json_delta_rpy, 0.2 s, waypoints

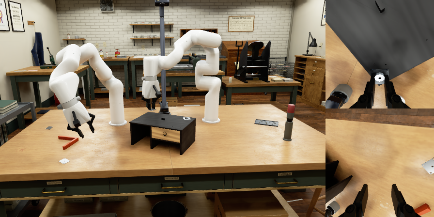R 562 -415 139, -10 36 -93, 18 -91 -37, 48. L 295 -92 192, 0 0 -100, 46 -89 0, 19. Camera 1756 -84 585, -96 4 -27, 5 100 -1

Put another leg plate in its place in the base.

{"right": {"position": {"x": 19.8, "y": -42.1, "z": -20.4}, "rotation": {"roll": -9.0, "pitch": -2.6, "yaw": -0.3}}, "left": {"position": {"x": -0.1, "y": 0.3, "z": 0.5}, "rotation": {"roll": -0.1, "pitch": 0.0, "yaw": -0.1}, "grip": 0.00}}
